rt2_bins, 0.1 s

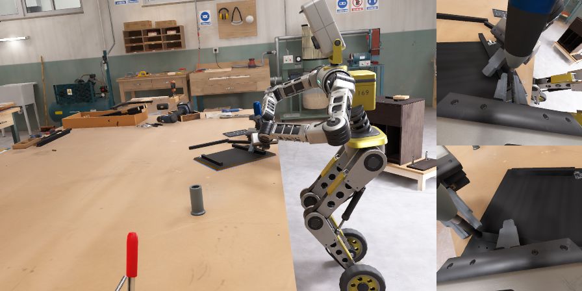R 435 131 23, 36 73 -58, 90 -44 1, 0. L 380 157 56, 14 -85 -51, -98 -18 2, 11. Base. Camera 317 1846 521, 15 -95 -26, -99 -13 -8

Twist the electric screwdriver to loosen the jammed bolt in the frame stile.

0 128 128 128 128 128 128 255 128 129 128 129 129 150 255 128 128 128
